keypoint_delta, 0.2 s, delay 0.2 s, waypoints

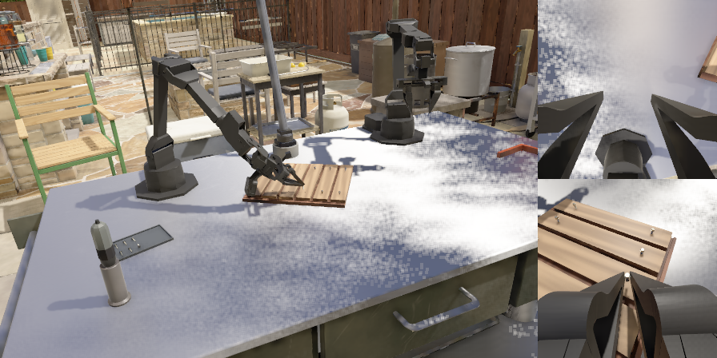R 53 524 1110, 73 68 12, 21 -6 -98, 6. L 466 383 1310, 0 100 -9, -100 0 7, 54. Camera 574, -3 41 91, 100 8 0

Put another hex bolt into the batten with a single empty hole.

R500502500501500496499500504 L500501498499499502499500502
